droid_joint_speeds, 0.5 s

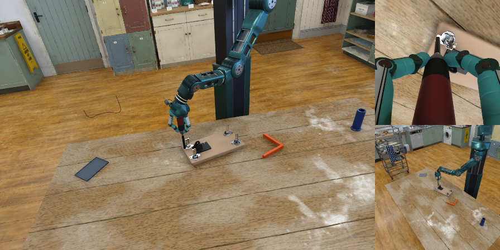R joints 90 34 67 -19 -64 -153, 43 -549 150, -2 -1 -100, 43 90 -2, 24, tips 0 -21 152, 16 10 151, -18 10 152. Torso joints 755. Base. Camera 897 -1123 870, -67 48 -56, 64 76 -11

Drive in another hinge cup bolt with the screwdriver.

[0.00, -0.01, 0.09, 0.01, -0.07, -0.03, 0.94, 0.000, 0.000, 0.000, 0.000, 0.000, 0.000, 0.000, 0.000, 0.000, 0.001, 0.000, 0.000, 0.000]
